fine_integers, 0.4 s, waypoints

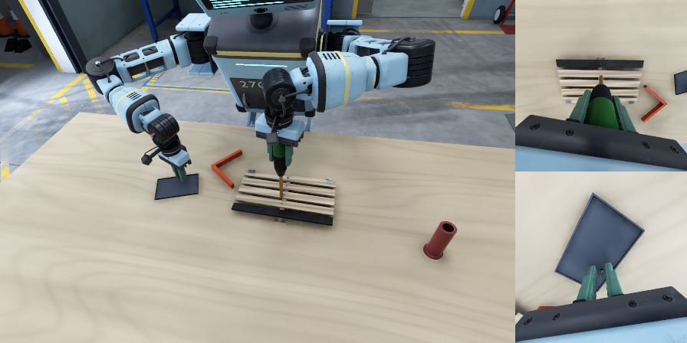R 433 -247 27, 0 0 -100, -42 -91 0, 16. L 488 118 213, 1 0 -100, -23 -97 0, 37. Base. Camera 1078 236 767, -68 -21 -70, -23 97 -7
43286,-24747,2729,-30644,6761,5,1597,48756,11805,21293,-31187,3683,-83,3667,0,0,0

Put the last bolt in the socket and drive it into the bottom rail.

43307,-24661,1647,-30732,6349,13,1295,48736,11802,21422,-31193,3681,-78,0,7,20,1
